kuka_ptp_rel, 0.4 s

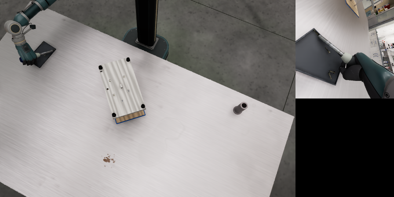R joints 31 39 -9 60 71 -70 -100, 616 -392 17, 37 -18 -91, 28 96 -8, 0, tips 35 64 102, 20 38 67, 6 37 67, -10 33 63, -22 32 60. Torso joints 695. Base. Camera 885 477 1310, -28 -13 -95, -44 90 1

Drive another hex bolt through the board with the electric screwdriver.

PTP_REL {A1 0.77, A2 0.30, A3 -2.08, A4 0.63, A5 -3.46, A6 -0.15, A7 3.92}
SET_ring({ring_x 1.3, ring_y -0.1, ring_z -1.0})
